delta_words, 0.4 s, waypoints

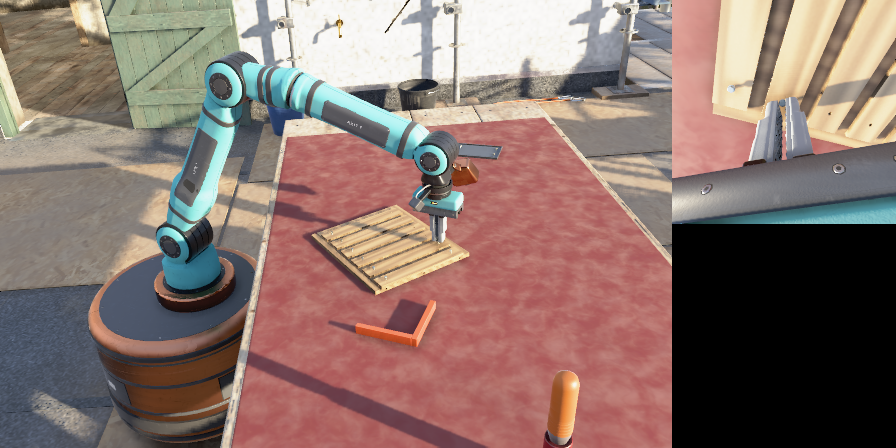R 187 793 1302, 2 100 4, -87 0 49, 6. Base. Camera 832, -4 49 87, 100 8 0

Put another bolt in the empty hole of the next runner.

R down 3 tipnear 7 tipleft 4 close 6 B500500500
